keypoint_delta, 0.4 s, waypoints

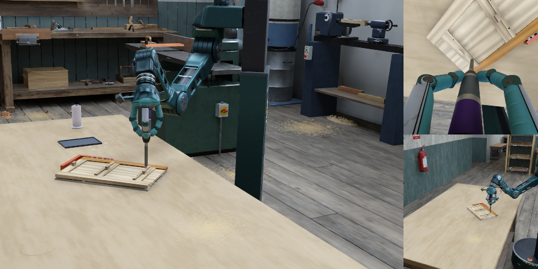R -166 450 1691, 2 100 -4, -5 4 100, 23, tips 0 -21 151, 17 10 151, -16 9 150. Base. Camera 593, 1 26 97, 100 -3 0

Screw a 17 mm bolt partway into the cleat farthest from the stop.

R500506500499500515501499485t501524487i476476480m517488489
